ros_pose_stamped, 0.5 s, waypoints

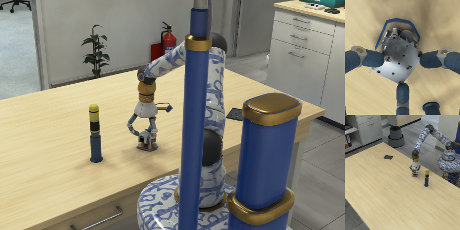R 517 -110 59, 0 3 -100, -46 89 3, 48, tips 0 -33 134, 27 16 134, -27 16 134. Base. Camera -746 758 884, 71 -56 -43, -61 -79 3
pose: {position: {x: 0.5170, y: -0.1098, z: 0.0586}, orientation: {x: -0.234, y: 0.972, z: 0.016, w: 0.002}}
gripper: {position: 0.0483}
thumb: {thumb_x: 0.0000, thumb_y: -0.0333, thumb_z: 0.1344}
index: {index_x: 0.0275, index_y: 0.0163, index_z: 0.1340}
middle: {middle_x: -0.0267, middle_y: 0.0161, middle_z: 0.1339}
base: {forward: 0.0000, left: 0.0000, turn_left: 0.000}

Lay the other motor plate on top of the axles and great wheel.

pose: {position: {x: 0.5171, y: -0.1097, z: 0.0565}, orientation: {x: -0.235, y: 0.972, z: -0.001, w: 0.007}}
gripper: {position: 0.0333}
thumb: {thumb_x: 0.0000, thumb_y: -0.0306, thumb_z: 0.1338}
index: {index_x: 0.0253, index_y: 0.0145, index_z: 0.1331}
middle: {middle_x: -0.0258, middle_y: 0.0149, middle_z: 0.1338}
